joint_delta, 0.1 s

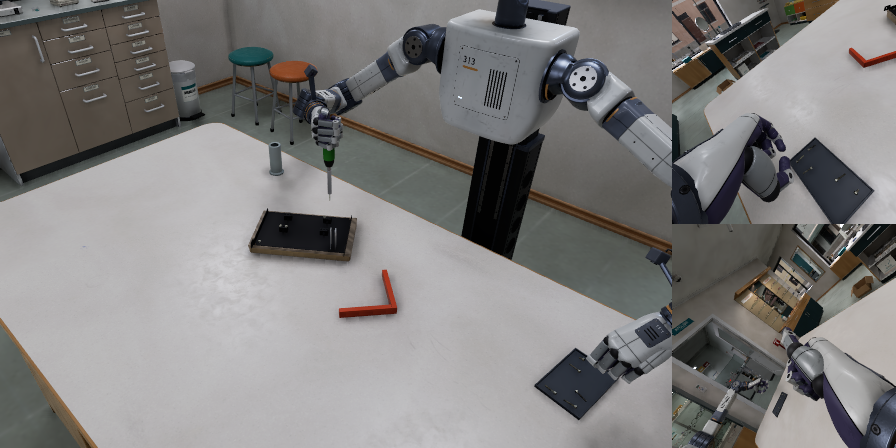R joints 5 51 -5 119 125 -39 28, 457 -155 327, -18 98 4, 98 18 2, 0, tips 54 100 78, 23 34 62, 5 30 65, -11 33 71, -28 43 75. L joints 31 66 -23 66 101 -70 -39, 539 521 121, -10 -22 -97, -91 42 0, 1, tips 17 -35 106, 19 -59 108, 7 -43 74, -10 -40 66, -21 -39 60. Torso joints 681. Base. Camera 1298 573 856, -59 -55 -59, -68 74 0

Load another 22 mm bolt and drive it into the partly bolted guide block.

R501503499502498501502500t500500500i499501499m500503496r500502497l500500499 L499500500500501500499500t500499500i500500500m500500500r500500499l500500500
